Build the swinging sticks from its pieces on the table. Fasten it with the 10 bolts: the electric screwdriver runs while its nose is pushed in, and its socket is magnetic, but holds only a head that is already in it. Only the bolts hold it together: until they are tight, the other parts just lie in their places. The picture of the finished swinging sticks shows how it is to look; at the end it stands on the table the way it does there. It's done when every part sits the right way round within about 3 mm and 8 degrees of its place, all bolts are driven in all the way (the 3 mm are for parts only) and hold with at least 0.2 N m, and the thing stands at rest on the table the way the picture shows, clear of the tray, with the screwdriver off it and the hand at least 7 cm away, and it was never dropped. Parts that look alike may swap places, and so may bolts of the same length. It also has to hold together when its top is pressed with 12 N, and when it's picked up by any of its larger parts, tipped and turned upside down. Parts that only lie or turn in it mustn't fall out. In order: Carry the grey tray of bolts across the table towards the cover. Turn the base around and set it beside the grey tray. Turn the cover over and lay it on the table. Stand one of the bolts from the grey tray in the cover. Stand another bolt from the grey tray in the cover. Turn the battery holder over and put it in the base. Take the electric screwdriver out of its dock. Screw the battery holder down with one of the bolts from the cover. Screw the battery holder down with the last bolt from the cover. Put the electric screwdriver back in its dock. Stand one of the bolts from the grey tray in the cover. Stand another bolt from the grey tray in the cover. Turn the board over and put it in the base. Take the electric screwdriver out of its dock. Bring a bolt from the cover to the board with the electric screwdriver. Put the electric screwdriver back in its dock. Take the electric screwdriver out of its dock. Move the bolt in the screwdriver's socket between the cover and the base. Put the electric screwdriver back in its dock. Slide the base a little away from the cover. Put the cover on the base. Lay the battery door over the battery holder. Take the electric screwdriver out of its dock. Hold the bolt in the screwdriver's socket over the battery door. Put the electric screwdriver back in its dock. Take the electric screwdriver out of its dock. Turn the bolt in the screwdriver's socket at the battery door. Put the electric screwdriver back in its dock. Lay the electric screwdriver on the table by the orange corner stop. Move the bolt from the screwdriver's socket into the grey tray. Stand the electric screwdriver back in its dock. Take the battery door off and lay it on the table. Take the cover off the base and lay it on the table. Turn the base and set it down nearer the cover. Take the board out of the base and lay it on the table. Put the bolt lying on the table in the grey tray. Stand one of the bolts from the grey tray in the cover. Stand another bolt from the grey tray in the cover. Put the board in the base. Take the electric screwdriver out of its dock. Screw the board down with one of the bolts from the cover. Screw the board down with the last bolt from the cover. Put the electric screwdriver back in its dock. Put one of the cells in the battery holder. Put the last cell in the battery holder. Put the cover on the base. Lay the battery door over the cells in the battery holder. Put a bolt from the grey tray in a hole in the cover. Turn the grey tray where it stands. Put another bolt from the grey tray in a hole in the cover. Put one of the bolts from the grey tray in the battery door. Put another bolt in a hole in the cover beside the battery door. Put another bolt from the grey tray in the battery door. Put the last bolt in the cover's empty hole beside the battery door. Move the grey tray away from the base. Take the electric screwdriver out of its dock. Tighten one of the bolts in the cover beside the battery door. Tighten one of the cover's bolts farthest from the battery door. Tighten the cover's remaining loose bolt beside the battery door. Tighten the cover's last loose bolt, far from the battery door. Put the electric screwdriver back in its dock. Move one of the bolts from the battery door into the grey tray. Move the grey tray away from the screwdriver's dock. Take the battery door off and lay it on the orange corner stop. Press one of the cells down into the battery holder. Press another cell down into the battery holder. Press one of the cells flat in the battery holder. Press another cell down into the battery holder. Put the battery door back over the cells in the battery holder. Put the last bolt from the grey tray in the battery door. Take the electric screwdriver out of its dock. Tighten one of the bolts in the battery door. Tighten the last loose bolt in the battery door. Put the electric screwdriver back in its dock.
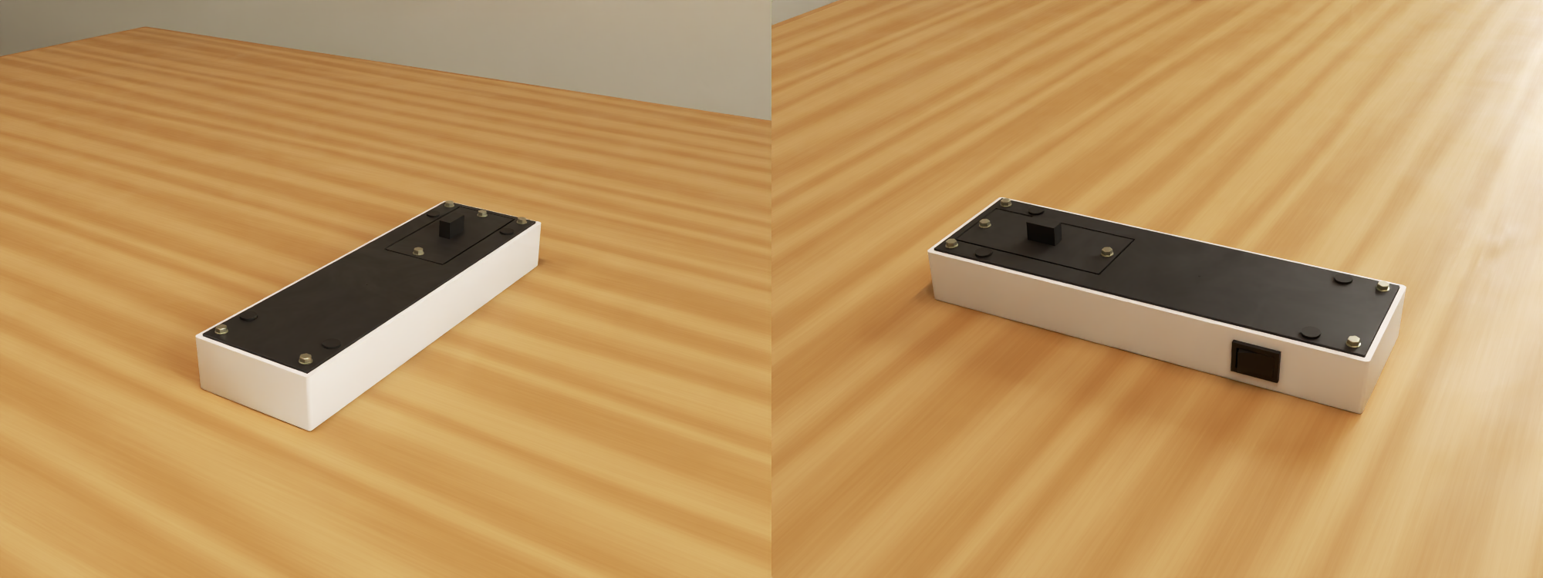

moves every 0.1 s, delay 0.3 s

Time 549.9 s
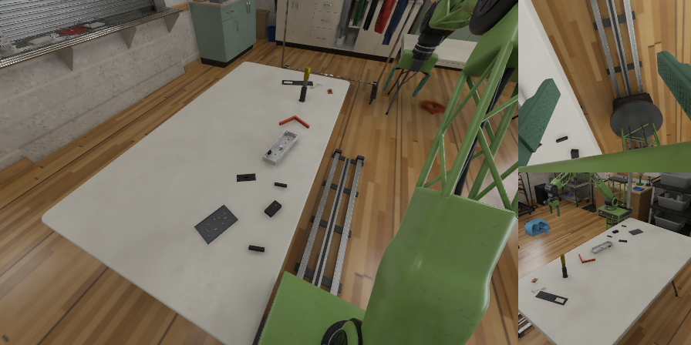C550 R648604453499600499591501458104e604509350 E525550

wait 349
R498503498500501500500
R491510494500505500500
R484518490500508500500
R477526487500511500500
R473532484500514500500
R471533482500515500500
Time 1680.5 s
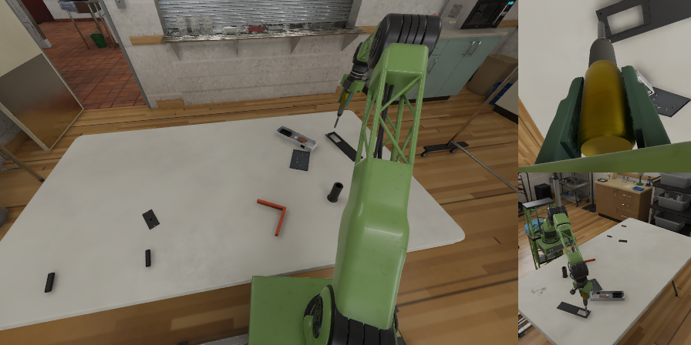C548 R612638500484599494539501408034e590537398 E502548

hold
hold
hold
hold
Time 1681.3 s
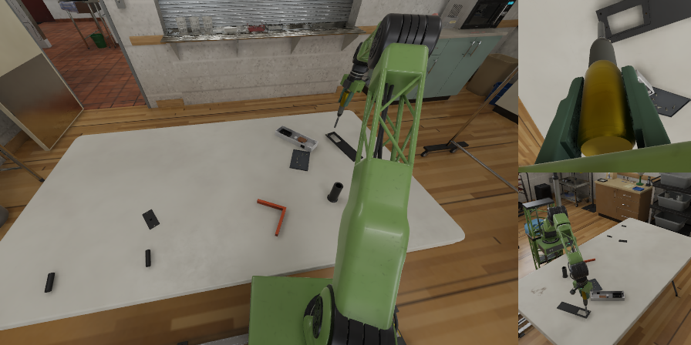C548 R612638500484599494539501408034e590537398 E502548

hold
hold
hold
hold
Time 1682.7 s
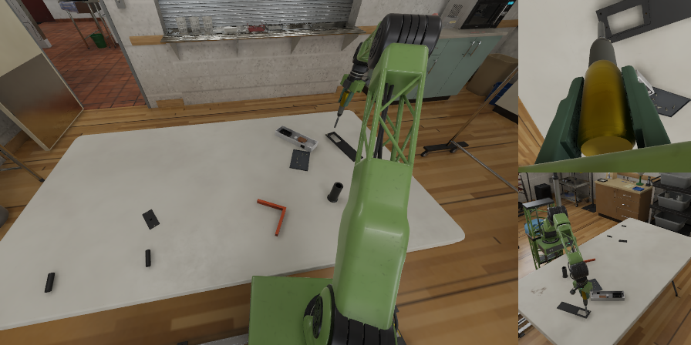C548 R612638500484599494539501408034e590537398 E502548

hold
hold
hold
hold
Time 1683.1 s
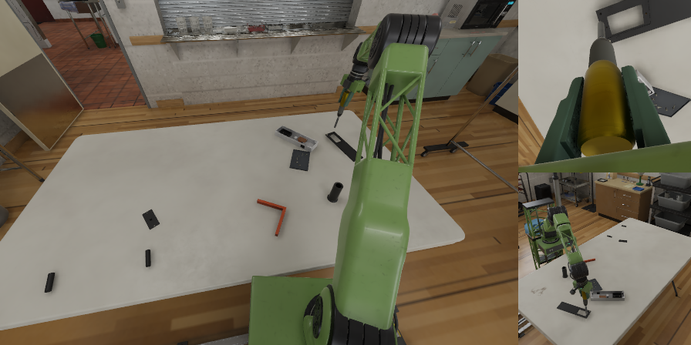C548 R612638500484599494539501408034e590537398 E502548

hold
hold
hold
hold
hold
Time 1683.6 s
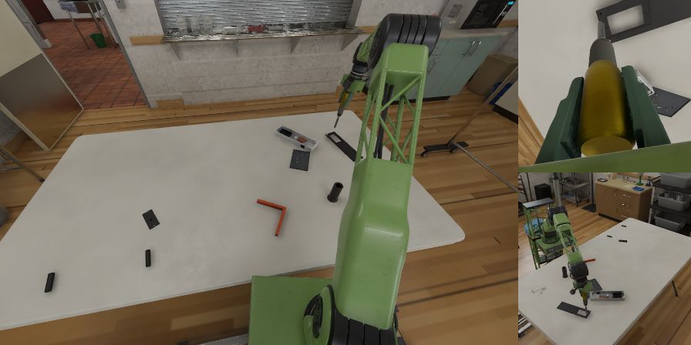C548 R612638500484599494539501408034e590537398 E502548

hold
hold
hold
hold
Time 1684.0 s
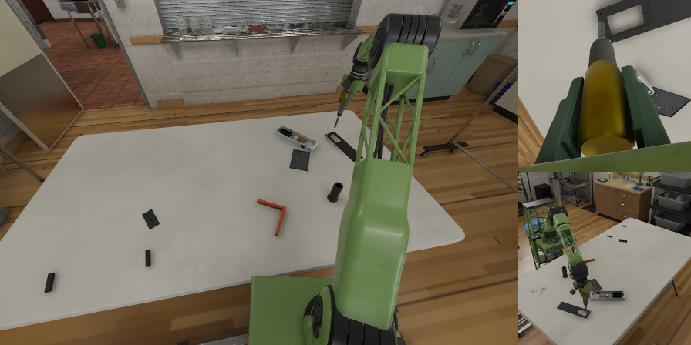C548 R612638500484599494539501408034e590537398 E502548

hold
hold
hold
hold
hold
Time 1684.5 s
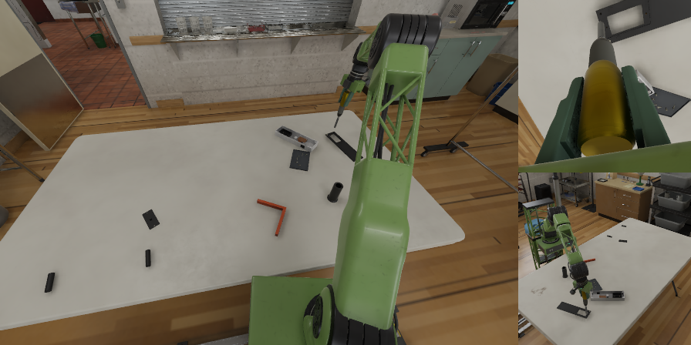C548 R612638500484599494539501408034e590537398 E502548

hold
hold
hold
hold
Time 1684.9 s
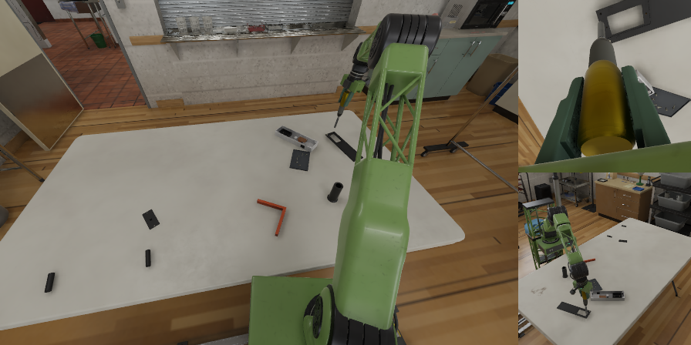C548 R612638500484599494539501408034e590537398 E502548

hold
hold
hold
hold
hold
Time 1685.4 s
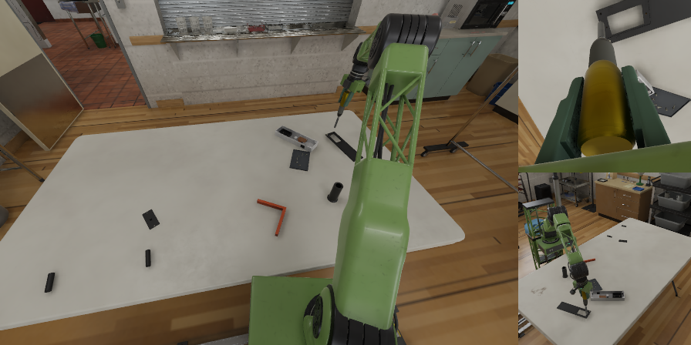C548 R612638500484599494539501408034e590537398 E502548

hold
hold
hold
hold
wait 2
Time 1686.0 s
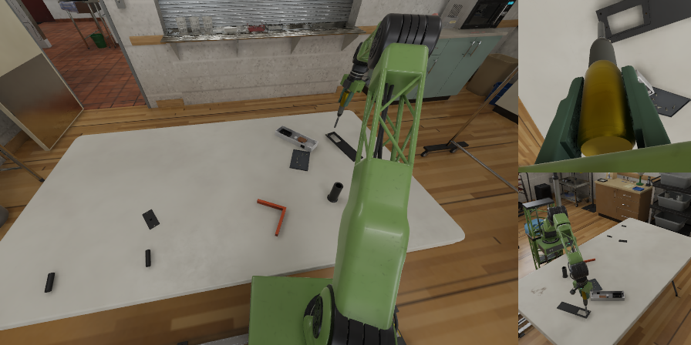C548 R612638500484599494539501408034e590537398 E502548

hold
hold
hold
hold
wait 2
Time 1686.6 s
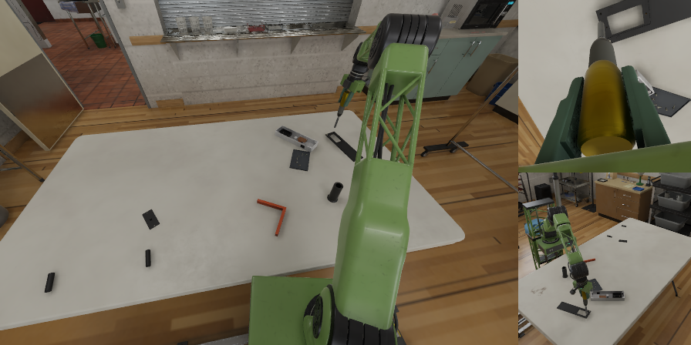C548 R612638500484599494539501408034e590537398 E502548

hold
hold
hold
hold
hold
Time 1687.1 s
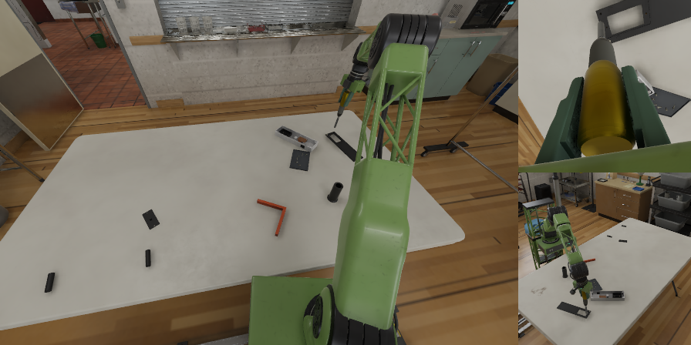C548 R612638500484599494539501408034e590537398 E502548

hold
hold
hold
hold
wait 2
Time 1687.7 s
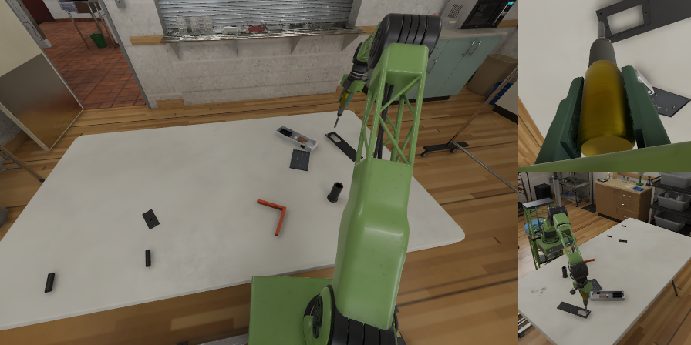C548 R612638500484599494539501408034e590537398 E502548

hold
hold
hold
hold
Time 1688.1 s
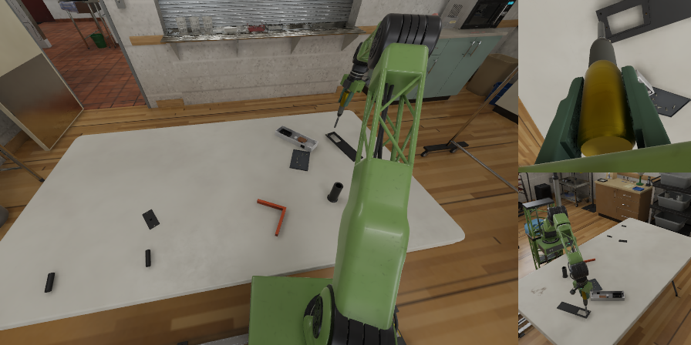C548 R612638500484599494539501408034e590537398 E502548

hold
hold
hold
hold
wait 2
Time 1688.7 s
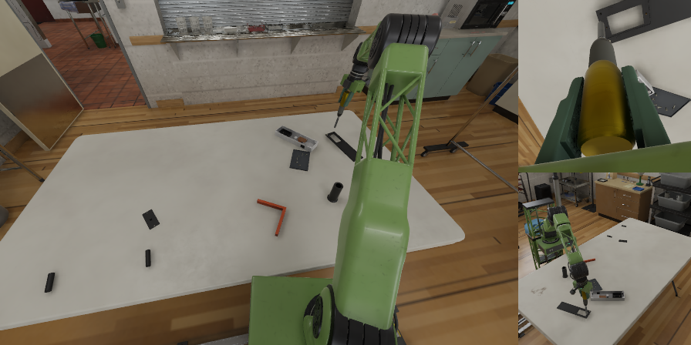C548 R612638500484599494539501408034e590537398 E502548

hold
hold
hold
hold
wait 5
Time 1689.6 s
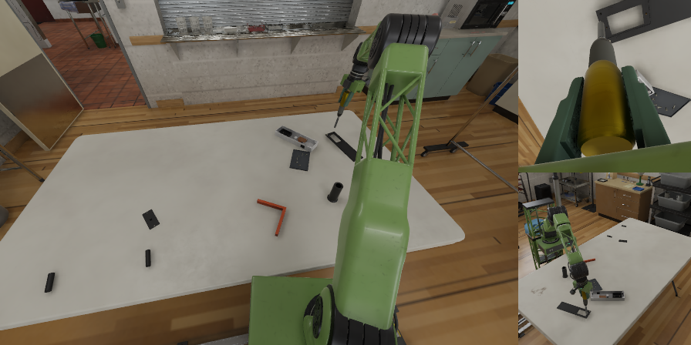C548 R612638500484599494539501408034e590537398 E502548

hold
hold
hold
hold
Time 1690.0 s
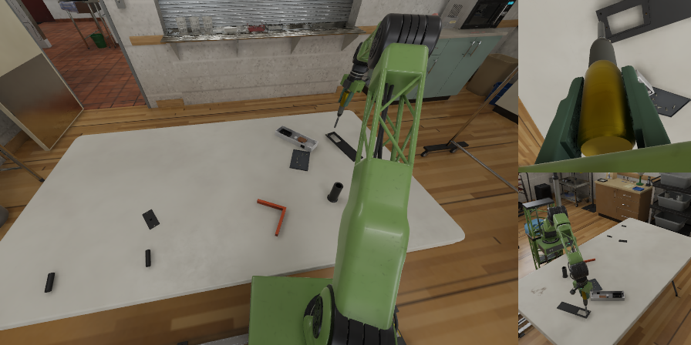C548 R612638500484599494539501408034e590537398 E502548

hold
hold
hold
hold
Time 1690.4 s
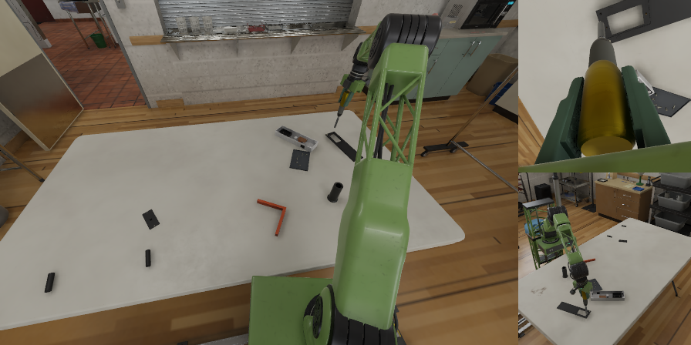C548 R612638500484599494539501408034e590537398 E502548

hold
R498499501
R493499502 B500500497
R487499503500499500500 B500500493
R481499504500498500500 B500500489
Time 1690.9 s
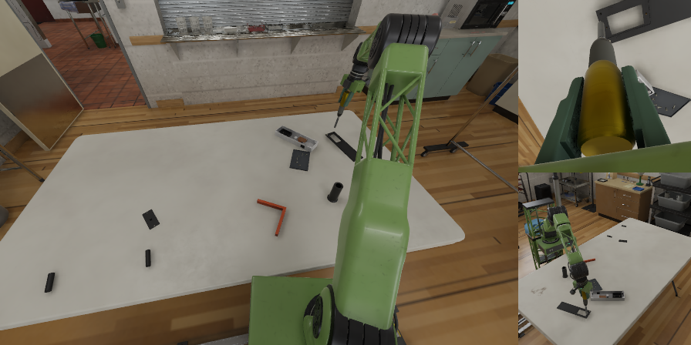C548 R612638500484599494539501408034e590537398 E502548

R476499506500497500500 B500500486
R471499506500496500500 B500500483
R467499506500496500500 B500500481
R465499506500496500500 B500500480
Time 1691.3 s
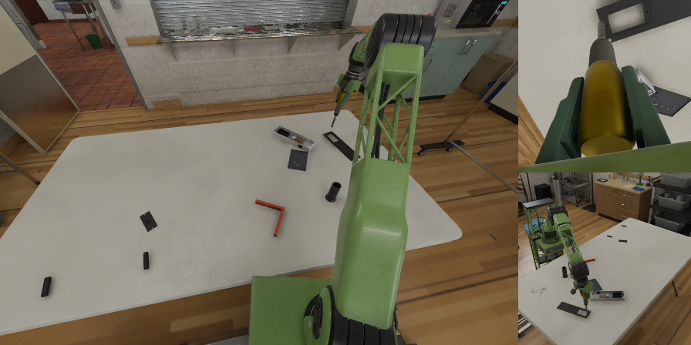C548 R606638502485599494541501409034e586537399 E502548

R463499507500496500500 B500500480
R463499506500496500500 B500500480
R464499505500496500500 B500500480
R467499504500497500500 B500500481
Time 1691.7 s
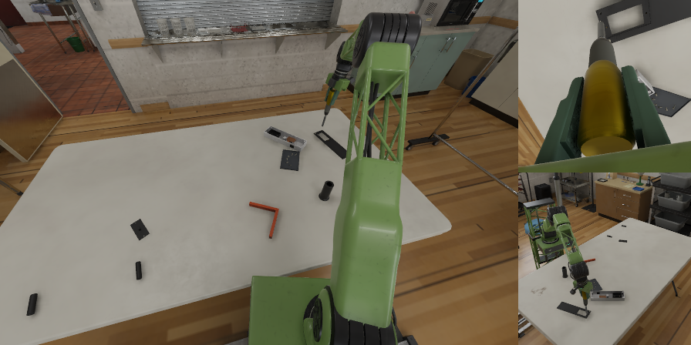C548 R592638504485599493546501411034e578536401 E502548

R470499503500497501500 B500500483
R475498502500497500500 B500500486
R481498501500498500500 B500500489
R487499501 B500500492
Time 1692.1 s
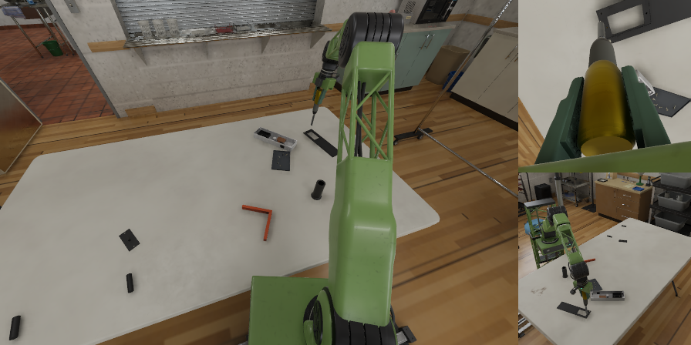C548 R576638507486599492551501414034e569536403 E502548

R494500501500499500500
R498499500
hold
hold
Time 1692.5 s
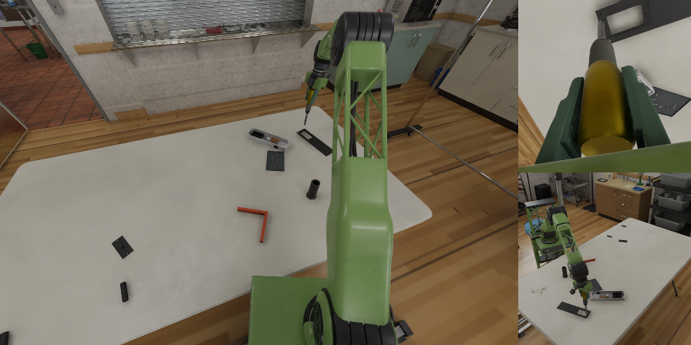C548 R567638507485599492554501416034e564536403 E502548

hold
hold
R500499500
hold
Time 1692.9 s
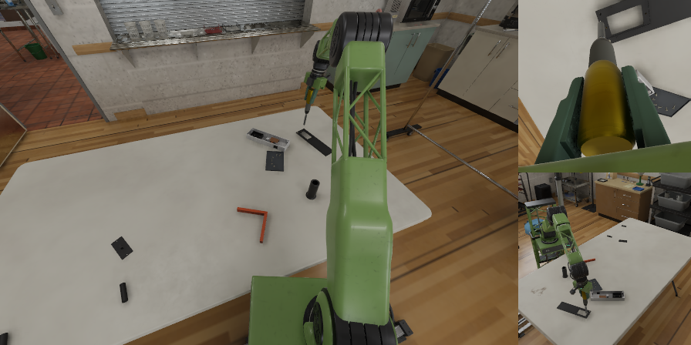C548 R567638507486599492554501416034e564536403 E502548

hold
hold
hold
hold
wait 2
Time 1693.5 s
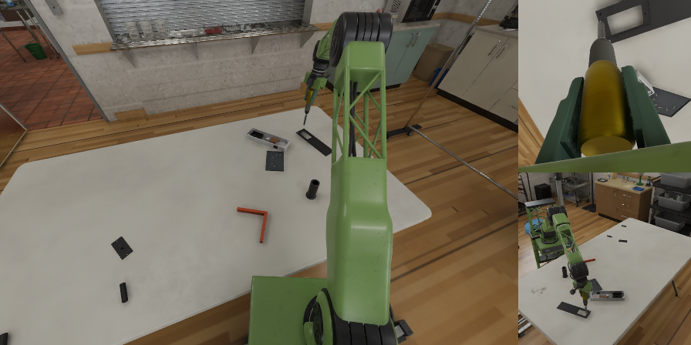C548 R567638507486599492554501416034e564536403 E502548

hold
hold
hold
hold
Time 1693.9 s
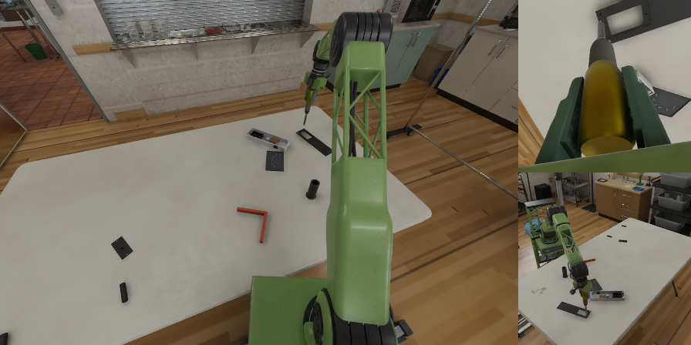C548 R567638507486599492554501416034e564536403 E502548

hold
hold
hold
hold
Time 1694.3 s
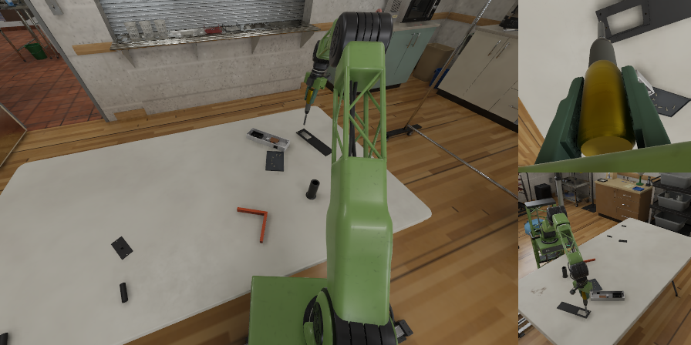C548 R567638507486599492554501416034e564536403 E502548

hold
hold
hold
hold
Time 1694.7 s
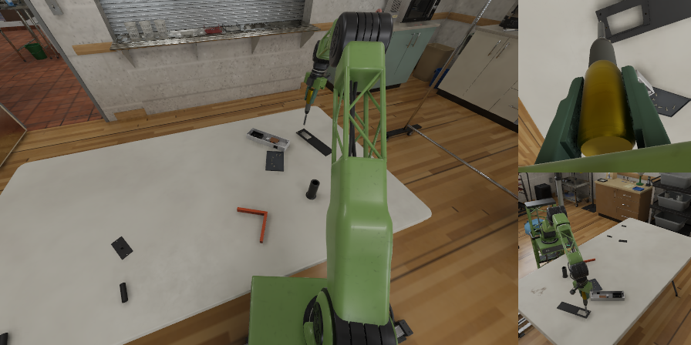C548 R567638507486599492554501416034e564536403 E502548

hold
hold
hold
hold
hold
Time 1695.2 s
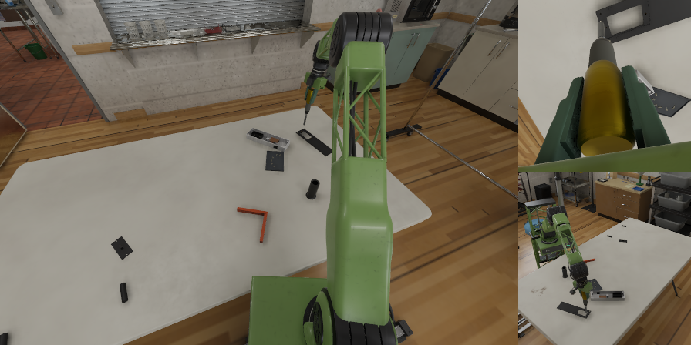C548 R567638507486599492554501416034e564536403 E502548

hold
hold
hold
hold
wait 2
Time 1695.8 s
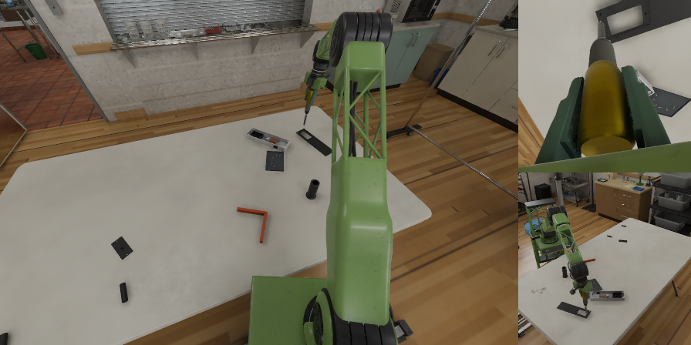C548 R567638507486599492554501416034e564536403 E502548

hold
hold
hold
hold
hold
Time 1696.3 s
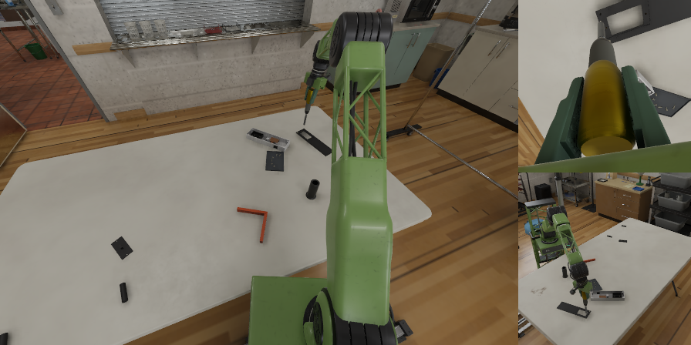C548 R567638507486599492554501416034e564536403 E502548

hold
hold
hold
hold
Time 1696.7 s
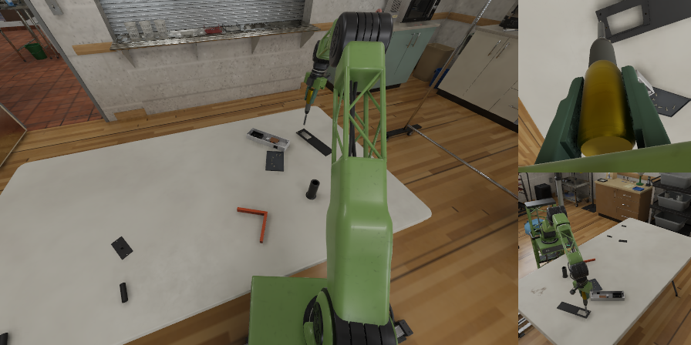C548 R567638507486599492554501416034e564536403 E502548

hold
hold
hold
hold
hold
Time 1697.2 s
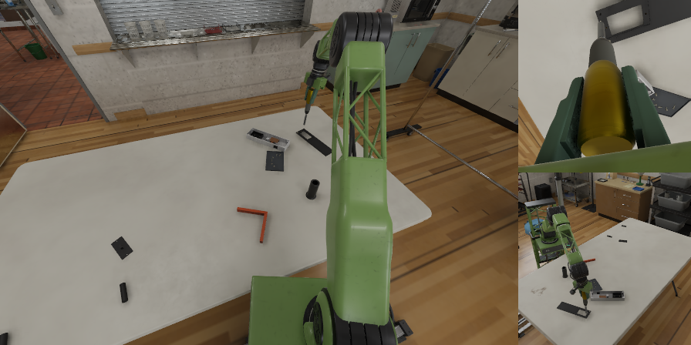C548 R567638507486599492554501416034e564536403 E502548

hold
hold
hold
hold
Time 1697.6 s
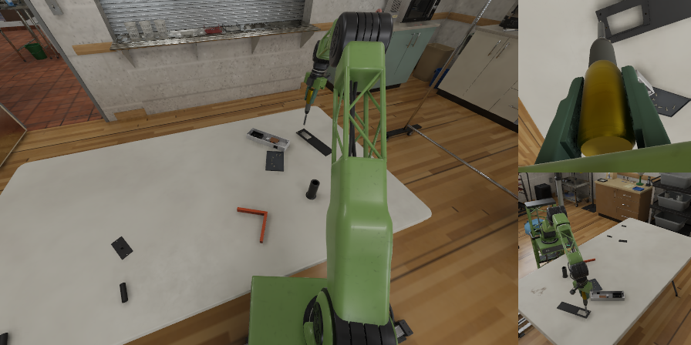C548 R567638507486599492554501416034e564536403 E502548

hold
hold
hold
hold
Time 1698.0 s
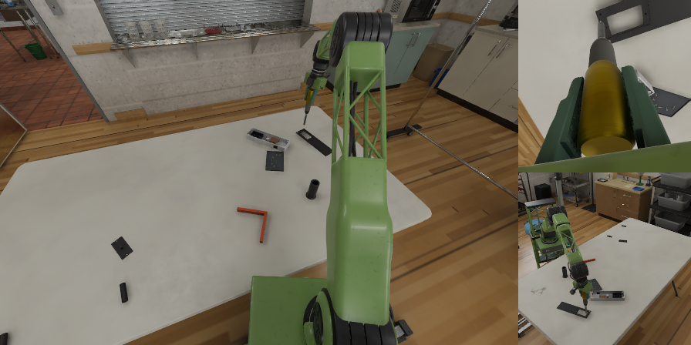C548 R567638507486599492554501416034e564536403 E502548

hold
hold
hold
hold
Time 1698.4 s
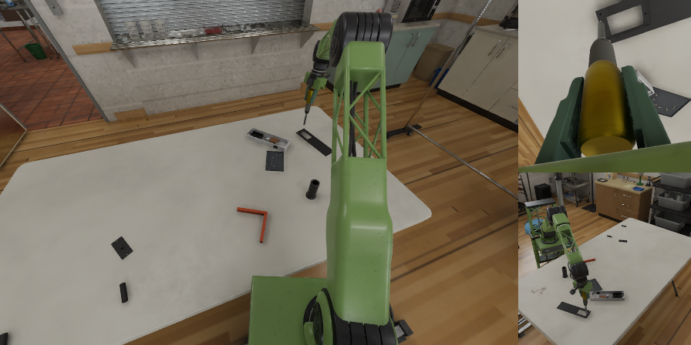C548 R567638507486599492554501416034e564536403 E502548

hold
hold
hold
hold
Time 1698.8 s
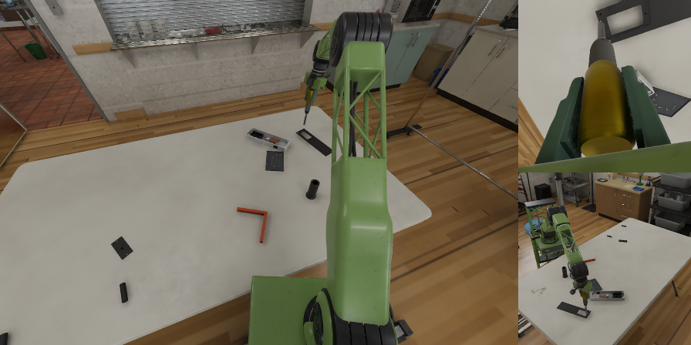C548 R567638507486599492554501416034e564536403 E502548

hold
R501502500500501500500
R503507500500503500500
R504510500500504500500
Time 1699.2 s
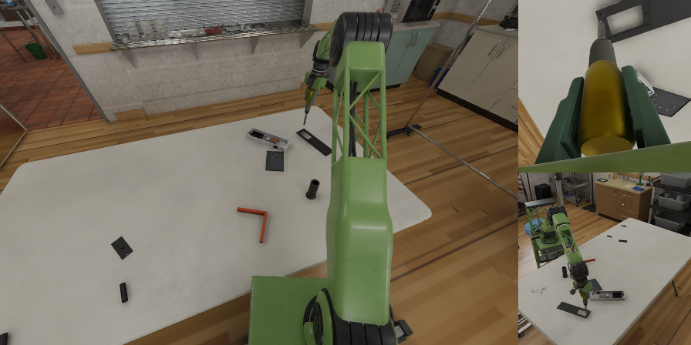C548 R567638507486599492554501416034e564536403 E502548

R503509501500504500500
R501506502
R501504501
R501502500
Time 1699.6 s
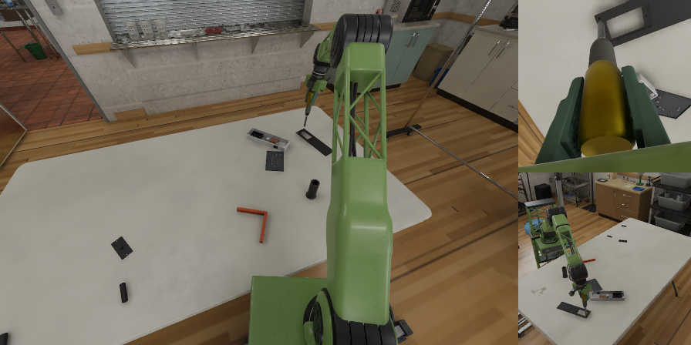C548 R568641508485599492551501414034e564537404 E502548

hold
R500500500
hold
hold
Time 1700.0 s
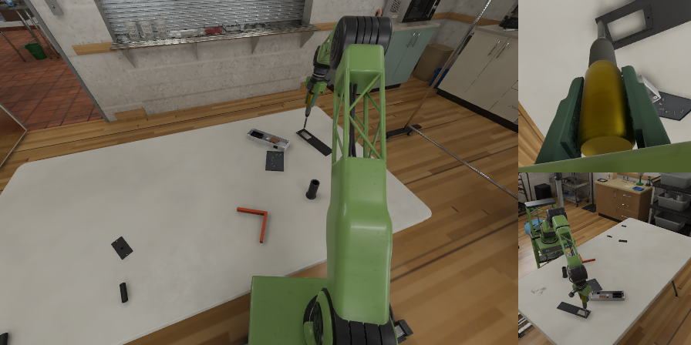C548 R568643508485599492550501413034e565539405 E502548

hold
hold
hold
hold
